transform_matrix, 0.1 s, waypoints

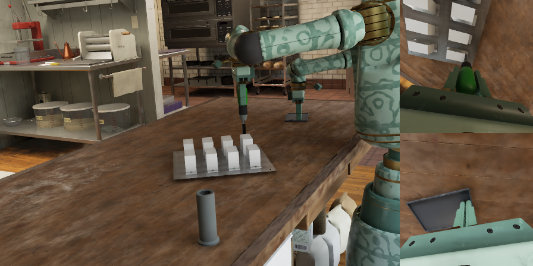R 468 -318 19, 0 0 -100, -28 96 0, 2. L 501 154 182, 0 1 -100, 57 -82 0, 34. Base. Camera -203 1546 476, 52 -82 -25, -85 -52 -7
right matrix: -0.961 -0.278 -0.003 0.468 -0.278 0.961 -0.003 -0.318 0.004 -0.002 -1.000 0.019; gripper: 0.002
left matrix: 0.821 0.571 0.003 0.501 0.571 -0.821 0.006 0.154 0.006 -0.003 -1.000 0.182; gripper: 0.034
base: 0.000 0.000 0.000

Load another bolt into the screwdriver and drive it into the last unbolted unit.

right matrix: -0.987 -0.137 -0.088 0.475 -0.136 0.991 -0.016 -0.298 0.090 -0.004 -0.996 0.041; gripper: 0.000
left matrix: 0.817 0.576 0.001 0.505 0.576 -0.817 0.000 0.135 0.001 0.001 -1.000 0.232; gripper: 0.001
base: -0.001 0.000 0.000
